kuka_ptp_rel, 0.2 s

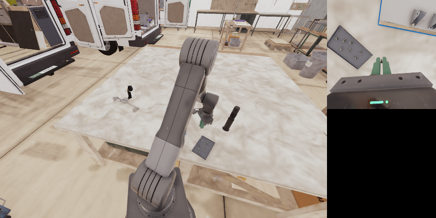R joints 37 48 88 3 45 47, 420 -343 69, 0 4 -100, 100 8 0, 6. Torso joints 449. Base. Camera -86 -13 736, 73 -10 -68, -13 -99 0

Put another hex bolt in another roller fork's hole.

PTP_REL {A1 -2.12, A2 -0.75, A3 2.19, A4 -4.22, A5 -5.04, A6 -7.66}
